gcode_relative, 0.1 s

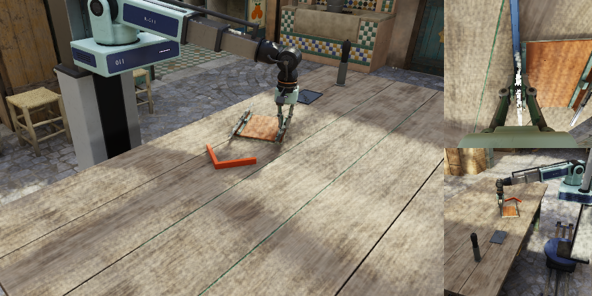R 663 234 53, 1 1 -100, -91 -41 -1, 11. Base. Camera 1292 -750 610, -60 63 -50, 73 68 0

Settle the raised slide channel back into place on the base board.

G91 G1 X1.4 Y-1.5 Z-0.1 A0.0 B0.0 C0.0 S0.0
